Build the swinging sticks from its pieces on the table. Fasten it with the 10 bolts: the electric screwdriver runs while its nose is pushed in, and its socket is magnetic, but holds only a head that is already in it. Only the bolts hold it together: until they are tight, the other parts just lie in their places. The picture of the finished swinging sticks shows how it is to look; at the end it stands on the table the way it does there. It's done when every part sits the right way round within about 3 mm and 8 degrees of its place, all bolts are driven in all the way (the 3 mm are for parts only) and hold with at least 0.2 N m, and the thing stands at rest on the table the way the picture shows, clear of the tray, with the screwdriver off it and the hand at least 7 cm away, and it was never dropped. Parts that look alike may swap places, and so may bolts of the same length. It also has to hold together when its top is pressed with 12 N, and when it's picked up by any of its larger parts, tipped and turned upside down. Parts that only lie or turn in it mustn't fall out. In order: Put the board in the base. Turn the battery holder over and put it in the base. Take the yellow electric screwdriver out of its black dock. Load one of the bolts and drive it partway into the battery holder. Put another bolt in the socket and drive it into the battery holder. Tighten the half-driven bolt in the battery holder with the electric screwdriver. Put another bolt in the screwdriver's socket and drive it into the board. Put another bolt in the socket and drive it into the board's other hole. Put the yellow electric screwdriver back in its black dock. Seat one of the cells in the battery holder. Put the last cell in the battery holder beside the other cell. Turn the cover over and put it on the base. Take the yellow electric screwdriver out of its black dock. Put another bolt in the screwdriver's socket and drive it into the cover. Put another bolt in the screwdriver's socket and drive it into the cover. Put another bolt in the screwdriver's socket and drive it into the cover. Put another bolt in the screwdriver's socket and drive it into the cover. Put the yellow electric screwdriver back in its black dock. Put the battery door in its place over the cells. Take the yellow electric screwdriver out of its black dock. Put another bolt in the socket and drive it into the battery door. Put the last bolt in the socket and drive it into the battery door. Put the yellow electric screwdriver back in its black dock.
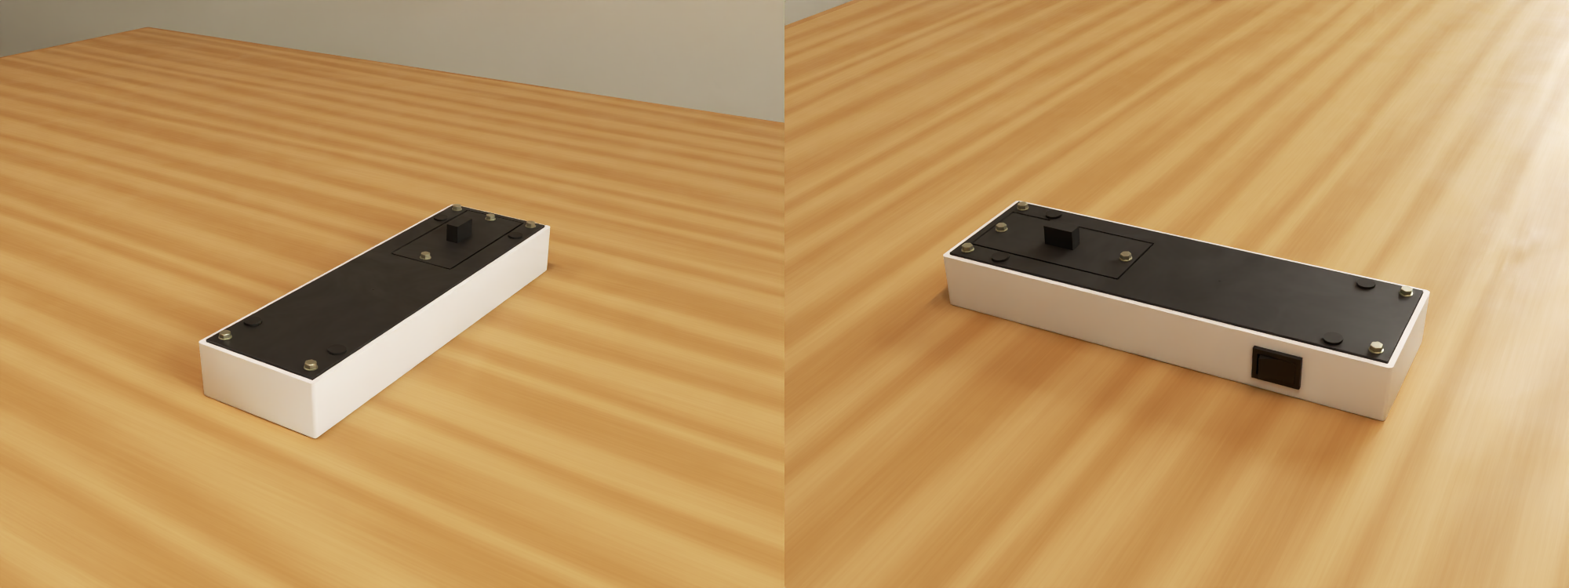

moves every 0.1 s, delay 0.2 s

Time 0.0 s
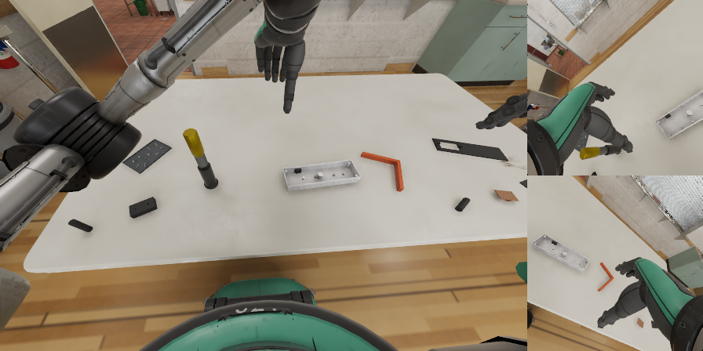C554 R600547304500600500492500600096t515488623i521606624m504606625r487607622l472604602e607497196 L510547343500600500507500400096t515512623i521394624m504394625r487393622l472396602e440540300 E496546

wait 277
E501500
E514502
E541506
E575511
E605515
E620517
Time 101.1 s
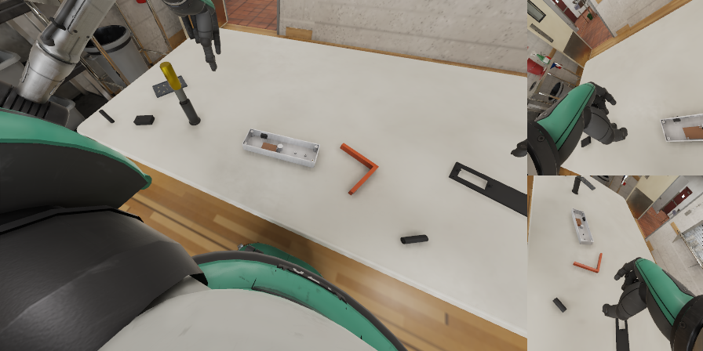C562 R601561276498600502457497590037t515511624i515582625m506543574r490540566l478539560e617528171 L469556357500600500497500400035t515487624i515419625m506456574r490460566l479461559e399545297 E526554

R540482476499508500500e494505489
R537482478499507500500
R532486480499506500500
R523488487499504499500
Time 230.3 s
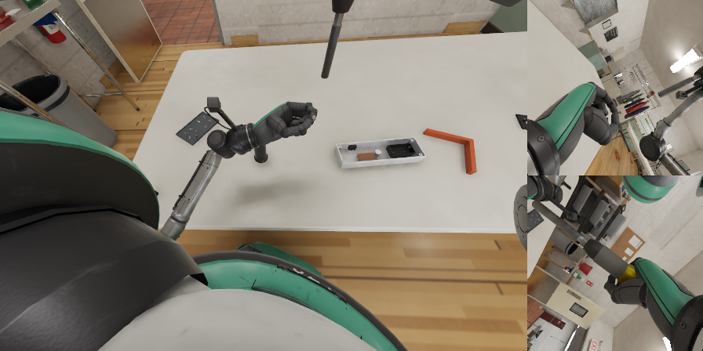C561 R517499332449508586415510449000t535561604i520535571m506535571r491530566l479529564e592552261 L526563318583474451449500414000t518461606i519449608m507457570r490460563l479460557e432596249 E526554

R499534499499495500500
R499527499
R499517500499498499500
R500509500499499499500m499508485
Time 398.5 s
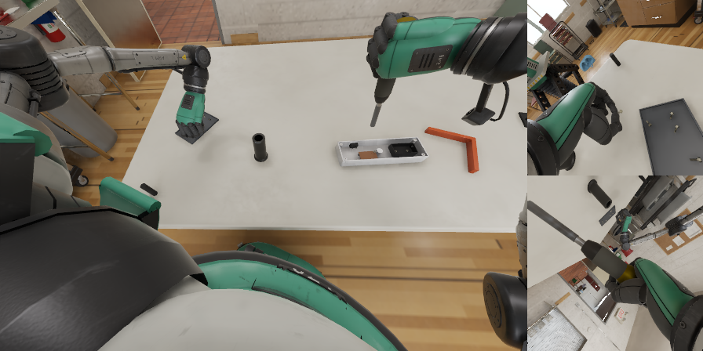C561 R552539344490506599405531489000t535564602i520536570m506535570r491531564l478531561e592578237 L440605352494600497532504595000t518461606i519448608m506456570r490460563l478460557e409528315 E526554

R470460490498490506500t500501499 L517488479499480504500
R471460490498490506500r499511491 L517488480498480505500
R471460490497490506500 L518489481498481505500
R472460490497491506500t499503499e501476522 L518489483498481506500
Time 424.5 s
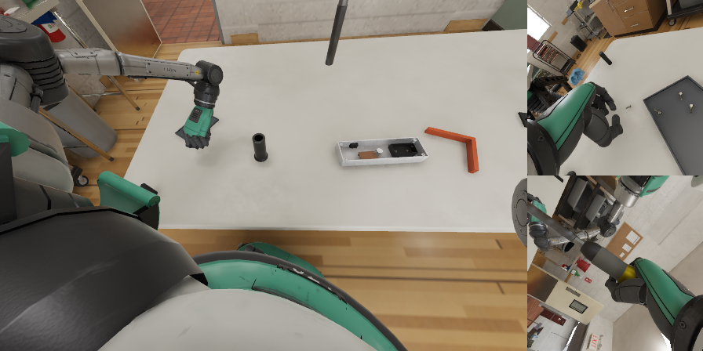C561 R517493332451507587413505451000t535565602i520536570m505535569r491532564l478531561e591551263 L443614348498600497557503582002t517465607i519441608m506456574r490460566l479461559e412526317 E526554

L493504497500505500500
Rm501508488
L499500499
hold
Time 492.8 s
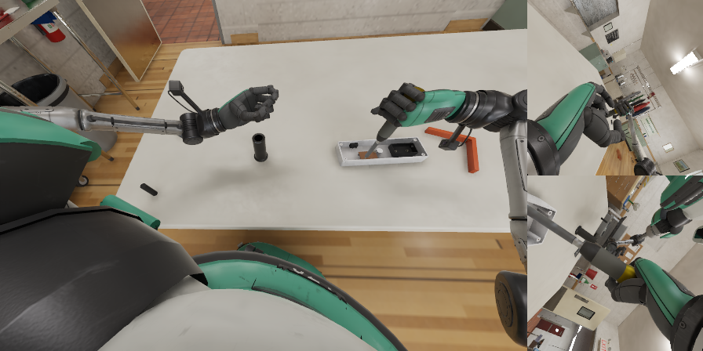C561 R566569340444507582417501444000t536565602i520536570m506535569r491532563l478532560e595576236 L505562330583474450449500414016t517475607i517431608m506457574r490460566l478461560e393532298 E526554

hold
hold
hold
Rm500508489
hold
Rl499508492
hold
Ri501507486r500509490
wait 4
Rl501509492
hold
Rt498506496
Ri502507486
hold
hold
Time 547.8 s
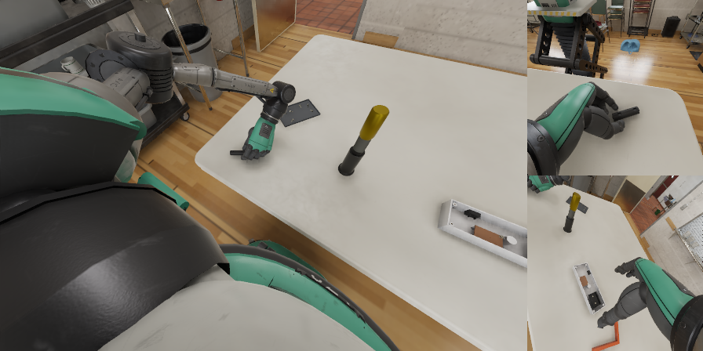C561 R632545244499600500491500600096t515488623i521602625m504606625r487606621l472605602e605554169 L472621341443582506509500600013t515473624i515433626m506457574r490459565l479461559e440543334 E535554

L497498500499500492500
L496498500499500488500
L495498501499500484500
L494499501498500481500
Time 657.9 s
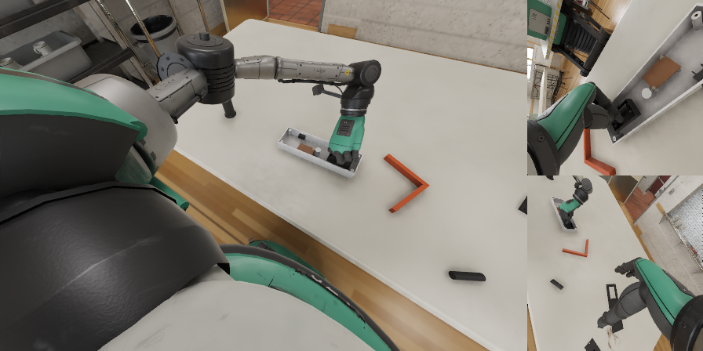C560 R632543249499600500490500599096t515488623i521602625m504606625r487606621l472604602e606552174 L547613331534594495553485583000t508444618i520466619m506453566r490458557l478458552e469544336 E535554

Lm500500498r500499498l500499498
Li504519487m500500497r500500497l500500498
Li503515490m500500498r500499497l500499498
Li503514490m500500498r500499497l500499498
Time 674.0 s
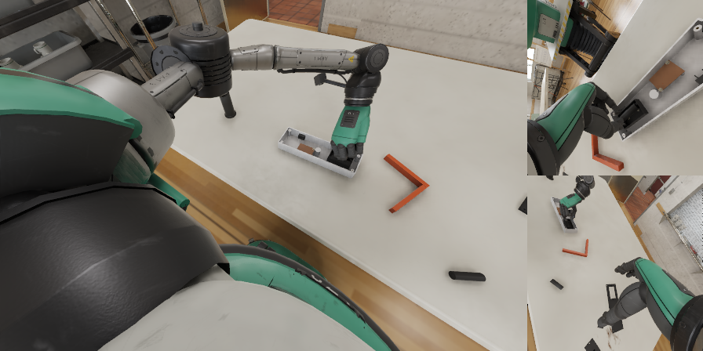C560 R632543249499600500490500599096t515488623i521602625m504606625r487606621l472604602e606552174 L547606330534594495553485583003t516465621i515438626m506456575r490460566l479461560e468541337 E535554

Lt501503477i501505499
Lt500503490
Lt500502496i501503499
hold
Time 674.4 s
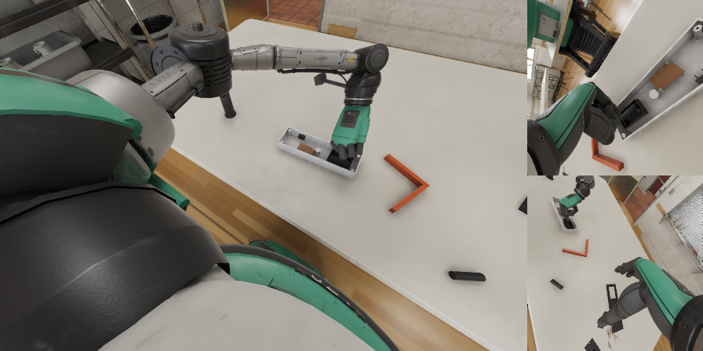C560 R632543249499600500490500599096t515488623i521602625m504606625r487606621l472605602e606552174 L547606330534594495553485583000t521455583i517449626m506456575r490460566l478461560e468541337 E535554

hold
Li500501500
hold
hold
hold
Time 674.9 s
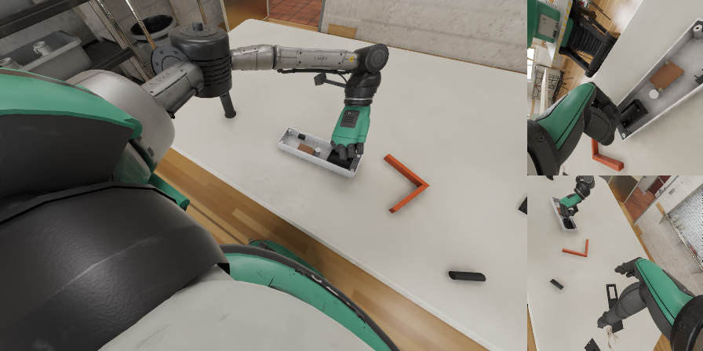C560 R632543249499600500490500599096t515488623i521602625m504606625r487606621l472605602e606552174 L547606330534594495553485583000t521456580i518452625m506456575r490460566l478461560e468541337 E535554

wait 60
L500501501498500502500
L501502502495500504500
L502504504490499506500
L503505505487499508500
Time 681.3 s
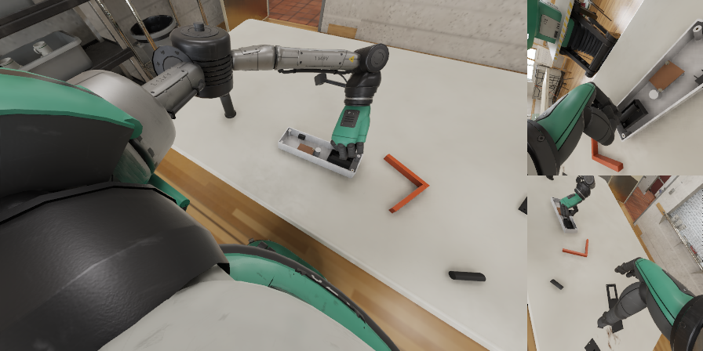C560 R632543249499600500490500599096t515488623i521602625m504606625r487606621l472604602e606552174 L547606331533594493554488583000t521456580i518453624m506456575r490460566l478461560e469541337 E535554

L502507504488499507500
L502507502492500505500
L501506501496500503500
L500505500
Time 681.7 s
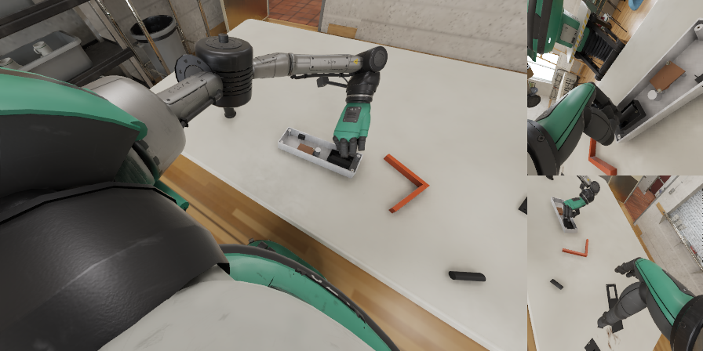C560 R632543249499600500490500599096t515488623i521602625m504606625r487606621l472605602e606552174 L548609332524594478553506585000t521456580i518453624m506456575r490460566l478461560e477544333 E535554

hold
hold
L500500501
hold
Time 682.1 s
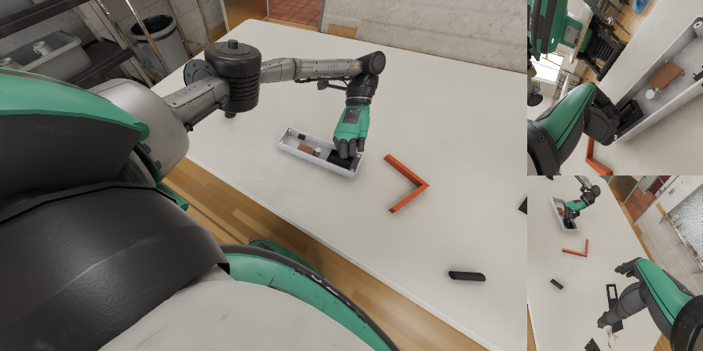C560 R632543249499600500490500599096t515488623i521602625m504606625r487606621l472604602e606552174 L548610332522594476553509584000t521456580i518453624m506456575r490460566l478461560e481546331 E535554

L500500500
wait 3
L500501500
hold
L500501500
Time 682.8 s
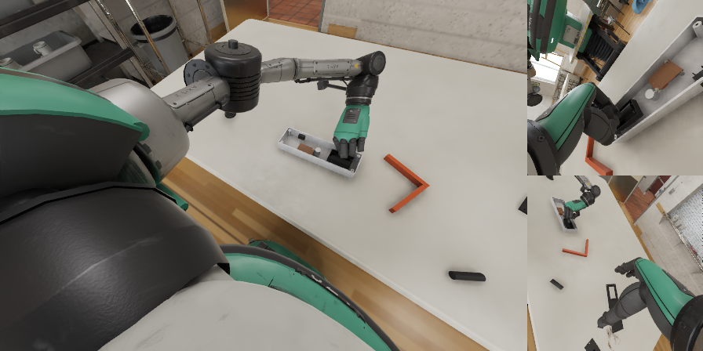C560 R632543249499600500490500599096t515488623i521602625m504606625r487606621l472604602e606552174 L548611332523594476553509584000t521456580i518453624m506456575r490460566l478461560e481546331 E535554

L499501500
hold
L500501500
hold
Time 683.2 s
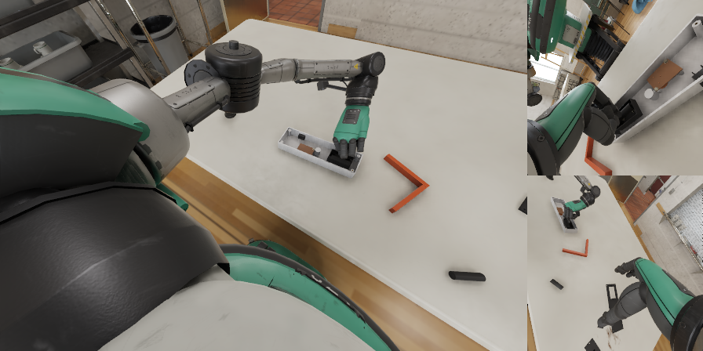C560 R632543249499600500490500599096t515488623i521602625m504606625r487606621l472605602e606552174 L548611332523594476553509584000t521456580i518453624m506456575r490460566l478461560e481546331 E535554

L500501499
L500501499
L500500500
Li499499500
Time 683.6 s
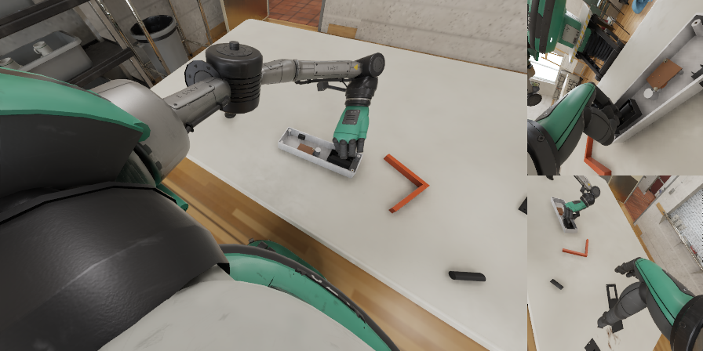C560 R632543249499600500490500599096t515488623i521602625m504606625r487606621l472604602e606552174 L548611332523594476553509584000t521456580i518453624m506456575r490460566l478461560e481546331 E535554

hold
hold
Li500498501
Li500498501
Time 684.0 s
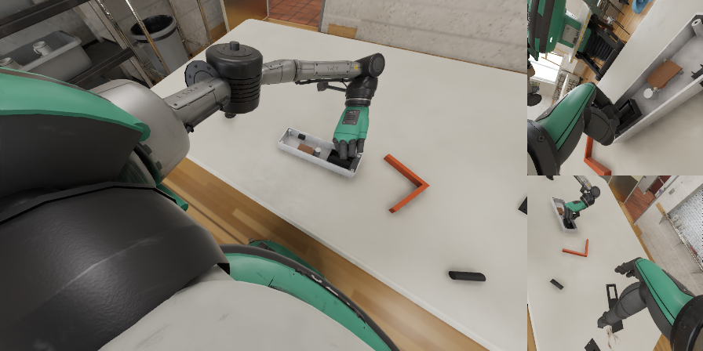C560 R632543249499600500490500599096t515488623i521602625m504606625r487606621l472604602e606552174 L548612332523594476553509584000t521456580i517454624m506456575r490460566l478461560e481546331 E535554

hold
hold
hold
Li499499500
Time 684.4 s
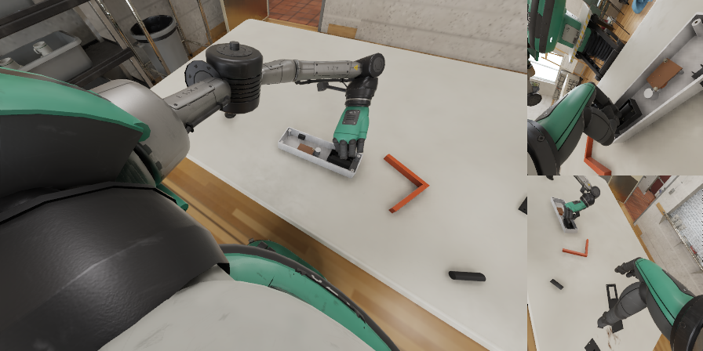C560 R632543249499600500490500599096t515488623i521602625m504606625r487606621l472604602e606552174 L548612332523594476553509584000t521456580i518453624m506456575r490460566l478461560e481546331 E535554

hold
hold
Li500501500
Li500500501
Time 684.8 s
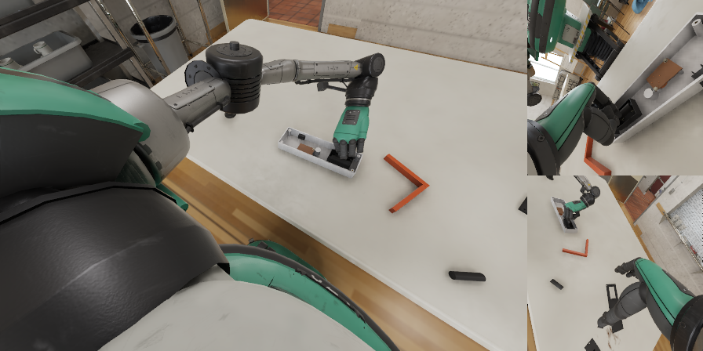C560 R632543249499600500490500599096t515488623i521602625m504606625r487606621l472605602e606552174 L548612332523594476553509584000t521456580i517453624m506456575r490460566l478461560e481546331 E535554

Li500501500
Li500499500
hold
hold
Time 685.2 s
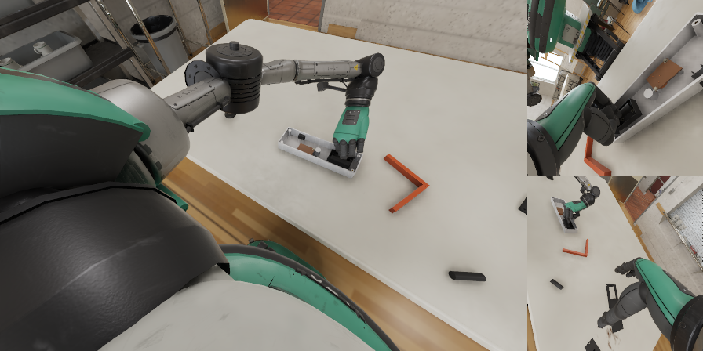C560 R632543249499600500490500599096t515488623i521602625m504606625r487606621l472604602e606552174 L548612332523594476553509584000t521456580i517453624m506456575r490460566l478461560e481546331 E535554

Li500498501
Li499497501
Li499498501
Li500501499
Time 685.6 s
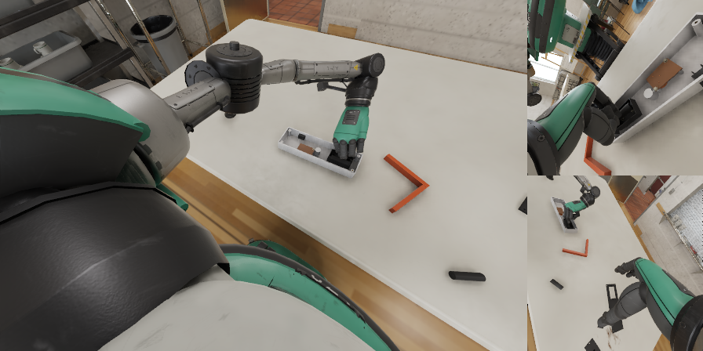C560 R632543249499600500490500599096t515488623i521602625m504606625r487606621l472604602e606552174 L548612332523594476553509584000t521456580i517452624m506456575r490460566l478461560e481546331 E535554

Li500501500
Li500501500
Li500502500
Li500501500
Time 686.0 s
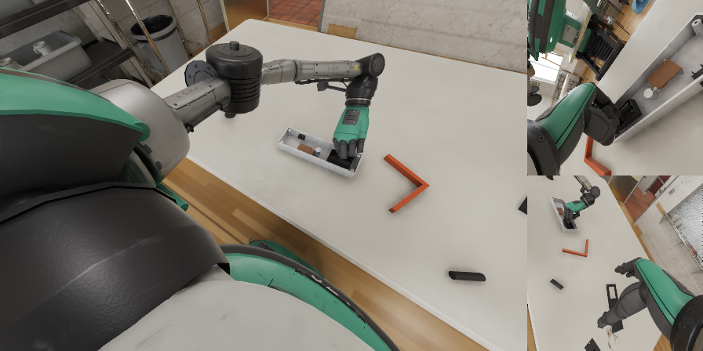C560 R632543249499600500490500599096t515488623i521602625m504606625r487606621l472604602e606552174 L548612332523594476553509584000t521456580i517452624m506456575r490460566l478461560e481546331 E535554

Li500499500
Li500499500
hold
hold
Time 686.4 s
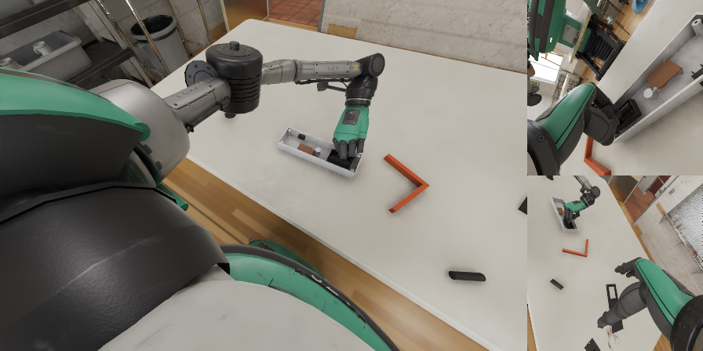C560 R632543249499600500490500599096t515488623i521602625m504606625r487606621l472604602e606552174 L548612332523594476553509584000t521456580i517453624m506456575r490460566l478461560e481546331 E535554

Li500498501
hold
hold
hold
Li499499500
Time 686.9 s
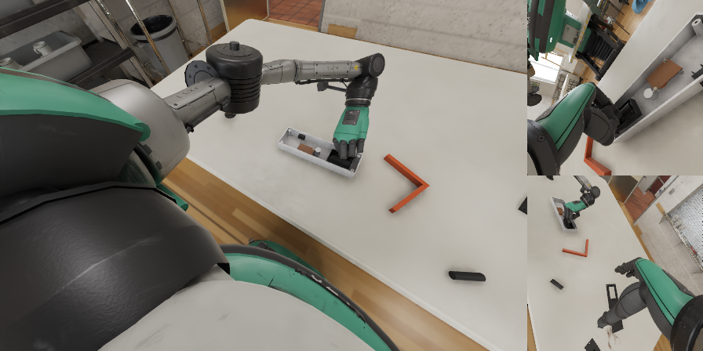C560 R632543249499600500490500599096t515488623i521602625m504606625r487606621l472604602e606552174 L548612332523594476553509584000t521456580i518454624m506456575r490460566l478461560e481546331 E535554

hold
hold
hold
Li500498501
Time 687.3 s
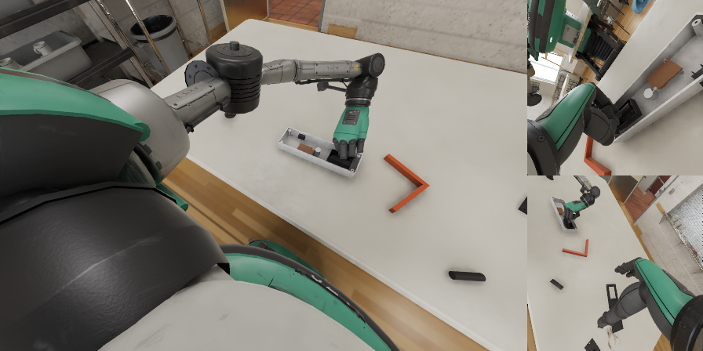C560 R632543249499600500490500599096t515488623i521602625m504606625r487606621l472604602e606552174 L548612332523594476553509584000t521456580i518454624m506456575r490460566l478461560e481546331 E535554

hold
hold
hold
hold
Li499499500
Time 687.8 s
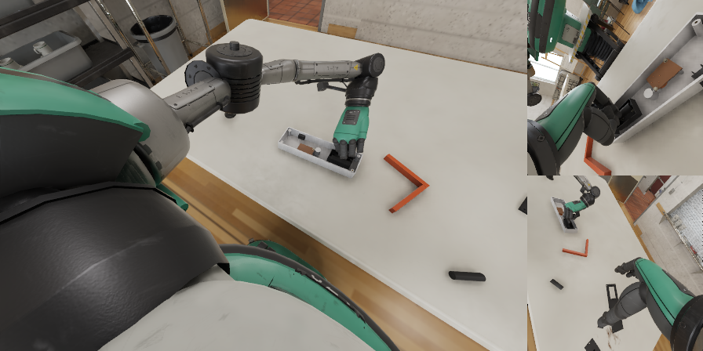C560 R632543249499600500490500599096t515488623i521602625m504606625r487606621l472604602e606552174 L548612332523594476553509584000t521456580i518453624m506456575r490460566l478461560e481546331 E535554

hold
hold
Li500498501
Li500498501
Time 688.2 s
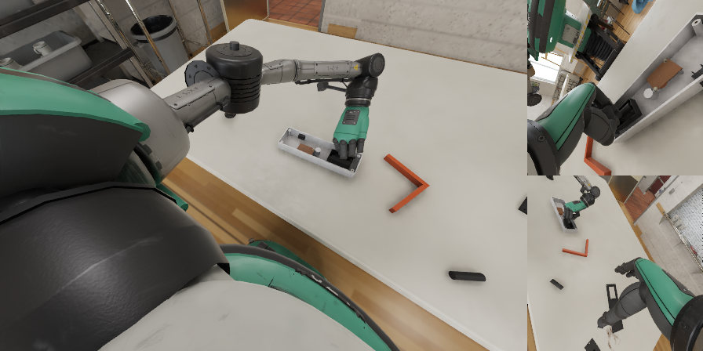C560 R632543249499600500490500599096t515488623i521602625m504606625r487606621l472604602e606552174 L548612332523594476553509584000t521456580i518454624m506456575r490460566l478461560e481546331 E535554

hold
hold
hold
Li499499500
hold
